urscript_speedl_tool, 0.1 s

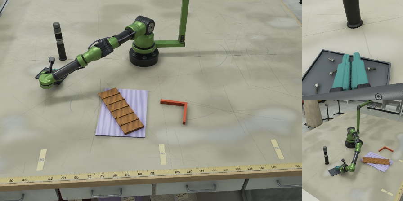R -484 1059 1343, -6 43 90, 100 0 7, 6. Camera 1079, 2 68 73, 100 -2 0

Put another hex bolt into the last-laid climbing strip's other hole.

speedl(in_tool([0.041, 0.021, -0.032, 0.08, -0.09, -0.02]), a=5)
rq_move(245)
